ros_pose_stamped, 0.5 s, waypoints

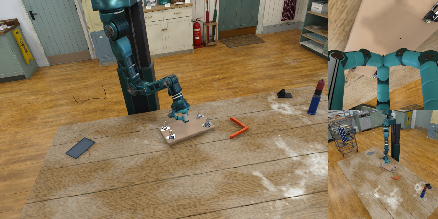R 231 327 96, -17 7 -98, -87 -49 11, 0, tips 0 -8 136, 8 4 136, -7 4 136. Base. Camera 1237 426 870, -81 -16 -56, -12 99 -11
pose: {position: {x: 0.2311, y: 0.3267, z: 0.0957}, orientation: {x: 0.857, y: -0.507, z: -0.092, w: 0.012}}
gripper: {position: 0.0002}
thumb: {thumb_x: 0.0000, thumb_y: -0.0083, thumb_z: 0.1364}
index: {index_x: 0.0075, index_y: 0.0043, index_z: 0.1365}
middle: {middle_x: -0.0070, middle_y: 0.0041, middle_z: 0.1361}
base: {forward: 0.0000, left: 0.0000, turn_left: 0.000}

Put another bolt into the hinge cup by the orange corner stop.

pose: {position: {x: 0.1979, y: 0.4364, z: 0.0816}, orientation: {x: 0.917, y: -0.385, z: -0.106, w: -0.003}}
gripper: {position: 0.0000}
thumb: {thumb_x: 0.0000, thumb_y: -0.0066, thumb_z: 0.1353}
index: {index_x: 0.0054, index_y: 0.0033, index_z: 0.1345}
middle: {middle_x: -0.0050, middle_y: 0.0030, middle_z: 0.1343}
base: {forward: -0.0001, left: 0.0000, turn_left: 0.000}
